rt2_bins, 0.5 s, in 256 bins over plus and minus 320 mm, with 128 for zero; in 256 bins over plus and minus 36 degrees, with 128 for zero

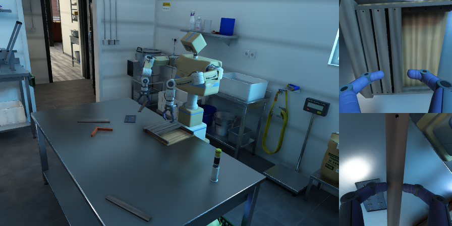R 452 -158 102, 0 0 -100, -68 73 0, 24, tips 0 -22 131, 0 19 130. L 485 241 102, 1 0 -100, -5 100 0, 43, tips 0 30 130, 0 -30 130. Base. Camera 1642 1631 894, -60 -71 -37, -78 62 7

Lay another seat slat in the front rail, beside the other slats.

0 128 134 134 152 124 147 235 128 128 128 128 128 128 128 128 128 128 128 128 167 128 128 128 128 128 128 128 128 128
